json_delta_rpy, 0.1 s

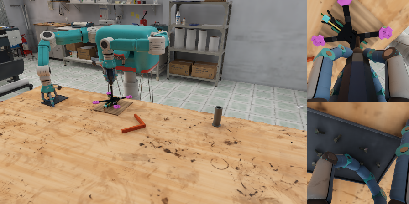R 504 -336 2, 0 0 -100, 83 -56 0, 0, tips 0 -6 110, 89 0 114, 0 6 110, -89 0 114. L 384 71 177, 1 -1 -100, -13 -99 0, 28, tips 0 20 122, 21 0 122, 0 -21 122, -20 0 122. Base. Camera 1450 790 635, -83 -34 -44, -38 93 0

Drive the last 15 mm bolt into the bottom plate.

{"right": {"index": {"index_x": 0.9, "index_y": 0.0, "index_z": -0.9}}, "left": {"position": {"x": -0.1, "y": 0.3, "z": -0.3}, "grip": 0.10}}
